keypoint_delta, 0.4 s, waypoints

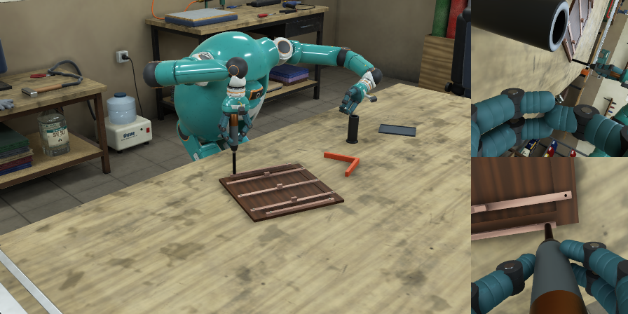R -10 659 1628, -4 100 -2, -95 -4 -30, 20, tips 0 -18 144, 12 17 146, -12 20 146. L 422 691 2005, -65 38 -66, -12 -91 -40, 0, tips 0 5 129, 12 -4 130, -12 -4 131. Base. Camera 813, 0 41 91, 100 1 0

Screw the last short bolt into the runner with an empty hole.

R500506499484499497512501505t500522490i500484494m500479492 L465520495483459505492460486t500499500i500501500m500501499 B500500500
